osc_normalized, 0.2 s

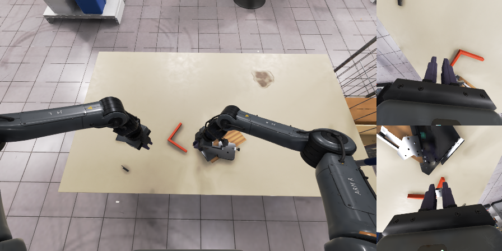R 417 -47 104, -8 35 -93, -99 8 12, 18. L 398 193 172, -11 -16 -98, 90 -43 -3, 16. Base. Head 0 69. Camera 216 0 894, 36 0 -93, 0 -100 0

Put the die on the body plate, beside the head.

[0.081, -0.147, -0.070, -0.342, -0.071, -0.099, 0.72, 0.055, 0.188, -0.069, 0.123, -0.026, 0.376, 0.66, 0.000, 0.000, 0.000, 0.000, 0.000]
